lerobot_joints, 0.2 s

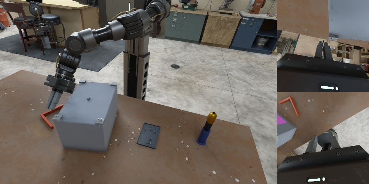R joints 107 59 -110 119 -68 6 -17, 469 -333 284, 11 21 -97, -19 -96 -23, 39. L joints 87 8 -106 57 -47 -31 -38, 796 127 233, 71 8 -70, -13 99 -2, 6. Torso joints 813. Base. Camera 1058 660 678, -72 -38 -58, -50 87 5
{"right_j1.pos": 107.4, "right_j2.pos": 58.5, "right_j3.pos": -110.0, "right_j4.pos": 119.1, "right_j5.pos": -67.7, "right_j6.pos": 6.1, "right_j7.pos": -17.5, "right_grip.pos": 36, "left_j1.pos": 86.5, "left_j2.pos": 7.7, "left_j3.pos": -106.1, "left_j4.pos": 56.6, "left_j5.pos": -46.8, "left_j6.pos": -31.4, "left_j7.pos": -38.4, "left_grip.pos": 6, "t1.pos": 812.5, "forward.pos": 0.0, "left.pos": 0.0, "turn_left.pos": 0.0}

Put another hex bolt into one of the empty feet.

{"right_j1.pos": 107.4, "right_j2.pos": 58.5, "right_j3.pos": -110.0, "right_j4.pos": 119.1, "right_j5.pos": -67.7, "right_j6.pos": 6.1, "right_j7.pos": -17.5, "right_grip.pos": 36, "left_j1.pos": 86.6, "left_j2.pos": 8.0, "left_j3.pos": -106.2, "left_j4.pos": 57.1, "left_j5.pos": -46.8, "left_j6.pos": -31.6, "left_j7.pos": -38.3, "left_grip.pos": 0, "t1.pos": 812.5, "forward.pos": -0.1, "left.pos": 0.0, "turn_left.pos": 0.0}
